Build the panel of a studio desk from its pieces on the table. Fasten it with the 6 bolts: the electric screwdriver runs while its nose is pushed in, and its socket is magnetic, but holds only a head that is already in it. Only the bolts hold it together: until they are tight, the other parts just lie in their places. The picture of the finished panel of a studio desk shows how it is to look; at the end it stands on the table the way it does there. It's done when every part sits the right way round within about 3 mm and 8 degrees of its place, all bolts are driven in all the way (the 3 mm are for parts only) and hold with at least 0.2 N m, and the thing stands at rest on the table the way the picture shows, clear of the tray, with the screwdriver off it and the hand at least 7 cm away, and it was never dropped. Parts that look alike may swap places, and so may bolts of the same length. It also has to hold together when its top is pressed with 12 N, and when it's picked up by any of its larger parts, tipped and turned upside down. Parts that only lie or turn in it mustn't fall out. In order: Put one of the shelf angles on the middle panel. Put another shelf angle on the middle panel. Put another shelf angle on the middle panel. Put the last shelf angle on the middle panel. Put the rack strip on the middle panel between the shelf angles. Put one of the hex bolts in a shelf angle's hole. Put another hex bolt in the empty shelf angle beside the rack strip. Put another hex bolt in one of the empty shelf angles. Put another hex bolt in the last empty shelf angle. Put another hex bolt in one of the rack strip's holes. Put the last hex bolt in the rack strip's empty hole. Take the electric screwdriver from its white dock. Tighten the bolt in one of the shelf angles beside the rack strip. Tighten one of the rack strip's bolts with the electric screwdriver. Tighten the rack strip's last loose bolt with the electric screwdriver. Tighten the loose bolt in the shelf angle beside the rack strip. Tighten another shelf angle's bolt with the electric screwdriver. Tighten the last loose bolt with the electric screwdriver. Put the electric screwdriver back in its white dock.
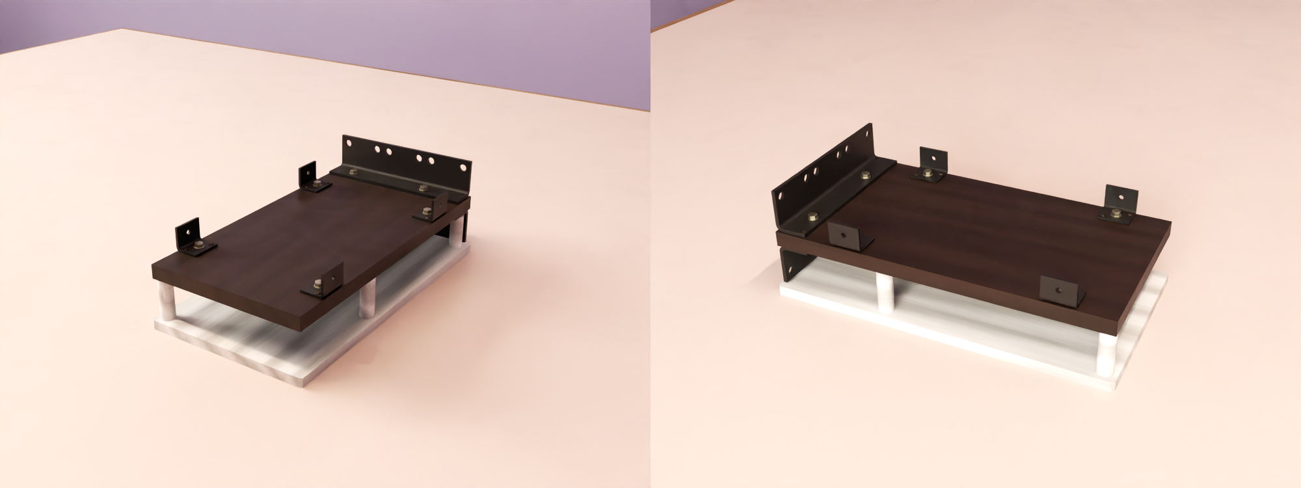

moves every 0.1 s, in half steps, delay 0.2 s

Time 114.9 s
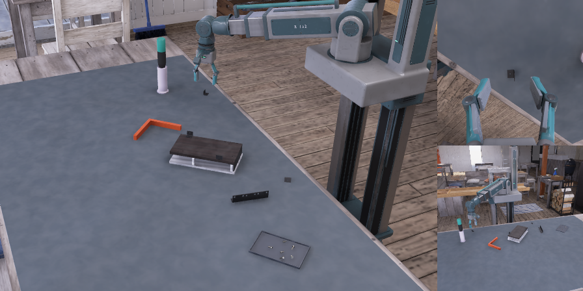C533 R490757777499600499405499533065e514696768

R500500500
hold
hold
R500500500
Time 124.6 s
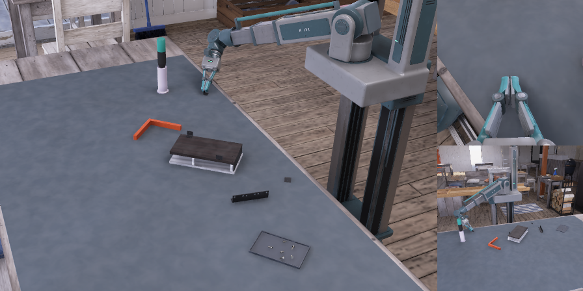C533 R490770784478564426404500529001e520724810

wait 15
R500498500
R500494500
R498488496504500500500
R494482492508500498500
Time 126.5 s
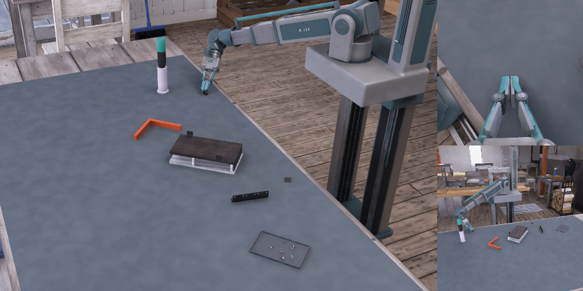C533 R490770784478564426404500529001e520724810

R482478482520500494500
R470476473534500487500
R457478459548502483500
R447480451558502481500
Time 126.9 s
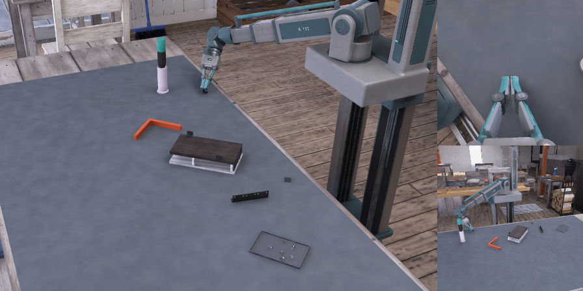C533 R489767782479568429404500529001e519720807

R443484445564502479500
R441486441568502479500
R439488439570502479500
R439488439570502479500
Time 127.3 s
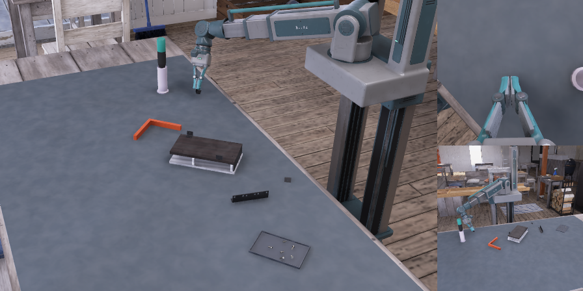C533 R480764775488588454404502529001e508707789

R439488439570502479500
R439488437568502479500
R439488437568502479500
R439490437568502479500
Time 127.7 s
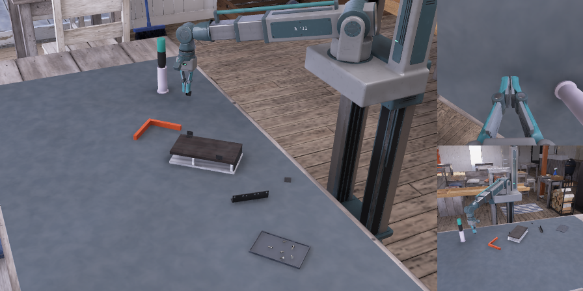C533 R471762765499599488405502531001e493700761

R431496445564502481500
R423504455558502483500
R409514470546500487500
R400522480536500489500
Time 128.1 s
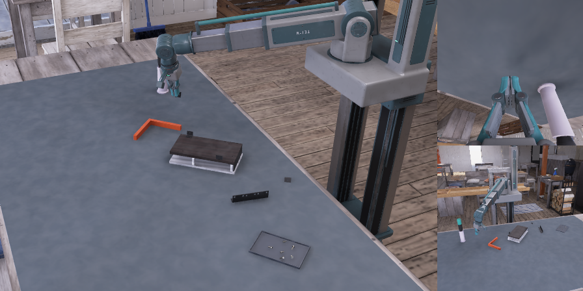C533 R461760754511595528406502533001e476702733

R400526490528500492500
R408526498522500494500
R430520501514500496500
R452512503508500498500
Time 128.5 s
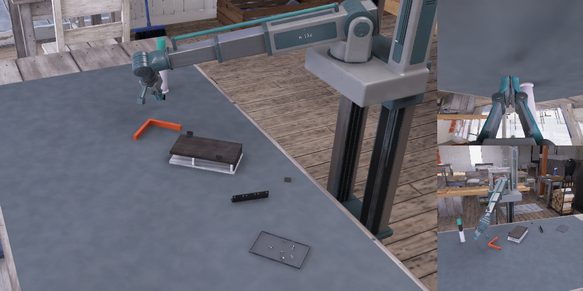C533 R443764749519582554406500534001e456711719

R474506502504500500500
R488502500
hold
hold
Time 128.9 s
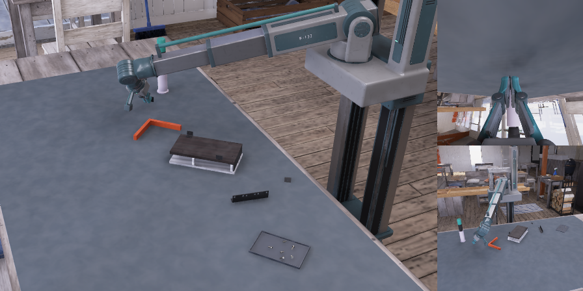C533 R433766749521578559406500534001e445716716

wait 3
R500504500
R500506500
R500512500
R500516502
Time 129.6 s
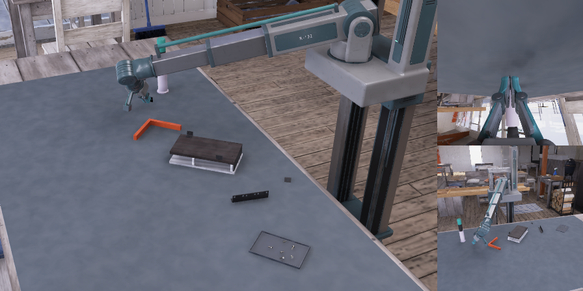C533 R433766749521578559406499534001e445717716

R500518502
R500518502
hold
R500508500
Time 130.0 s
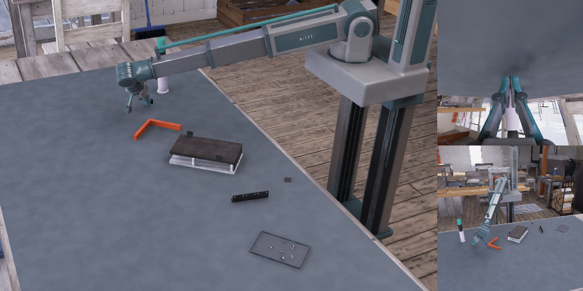C533 R433769749521578559406499534001e445719716

hold
R500502500500500500514
R500502500500500500509
hold
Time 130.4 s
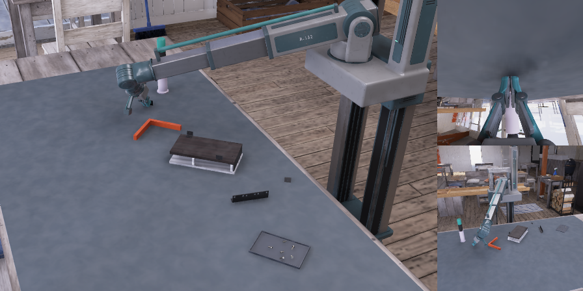C533 R433770749521578560406499534001e444720716

hold
hold
hold
hold
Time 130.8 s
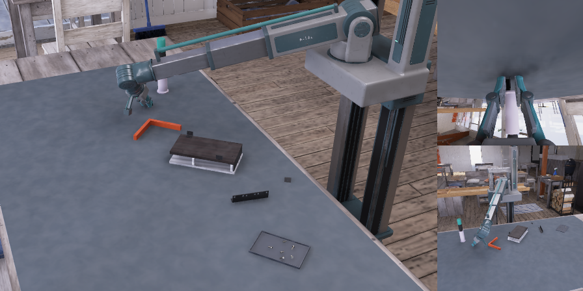C533 R433771749521577560406499534015e444720716

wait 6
R500498500
R500494498
R500486496500498500500
R500476492498496500500
R500468492494486498500
R502464494488472498500
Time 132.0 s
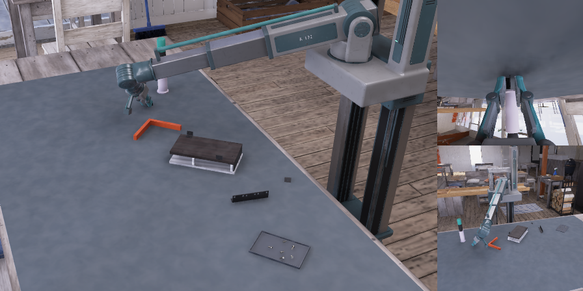C533 R433770749521578560406499534015e445719716

R506464498480452498500
R510468502476432500500
R516472508476418502500
R518478510480408504500
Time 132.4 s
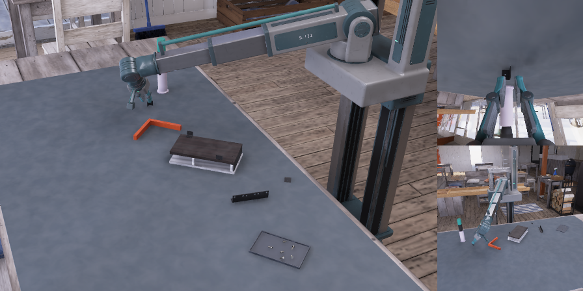C533 R433764748513581557402502520015e449712717

R520480512486402506500
R520480512494400510500
R520480512504400514500
R520480512510402520504
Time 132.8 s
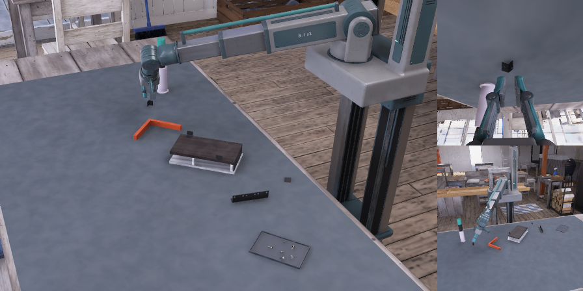C533 R436760749484588546405500468015e469705723

R518482510516410522500
R516484508520422522500
R512488506520440518500
R508490504516458514497
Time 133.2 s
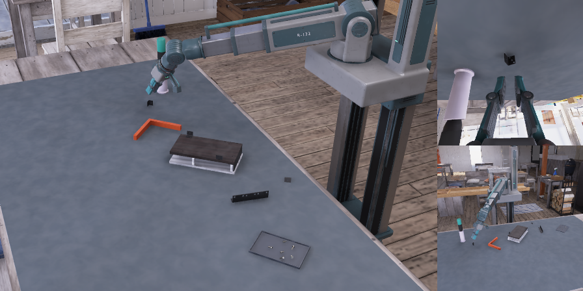C533 R439756751453583531439494421017e490704732

R506494504510476510500
R502498502
R500500500502496502500
hold
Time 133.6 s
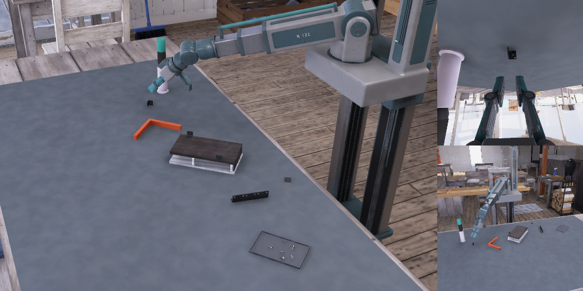C533 R441754752438575523464499407018e500705737

hold
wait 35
R500504500
R500510500500498500503
R500522500500498500503
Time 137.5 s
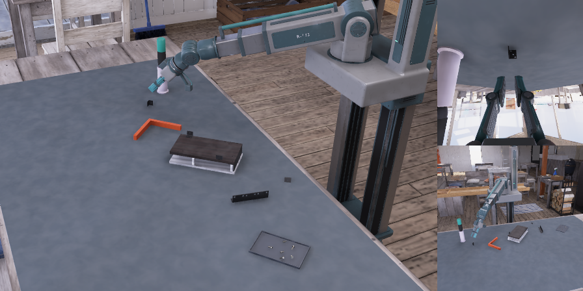C533 R441754752436574523466499406016e501706737

R500532500498496500496
R500542502
R500548502500496500500
R498548502500496500500
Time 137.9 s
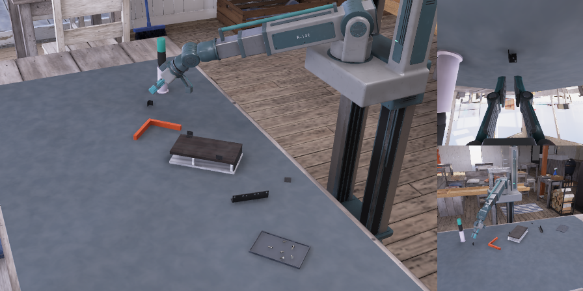C533 R441757752436574522467499406011e501708738

R498544502
R500536502
R500526502500498500503
R500516502500500500503
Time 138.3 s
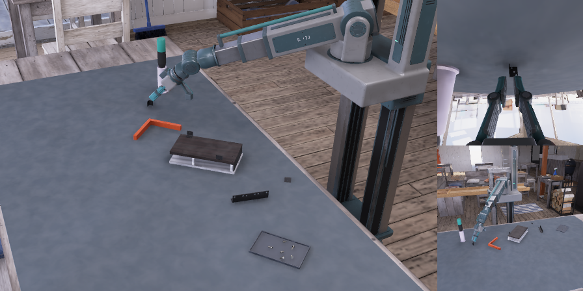C533 R441765753436574520469499405012e501715739

R498510502500500500503
R498504502500500500495
hold
R500500500500500500485
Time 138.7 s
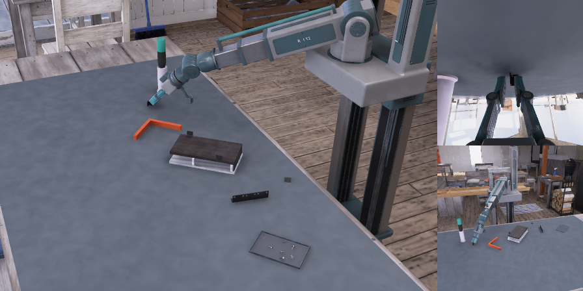C533 R441769753436574520469499405015e500718739

hold
hold
hold
hold
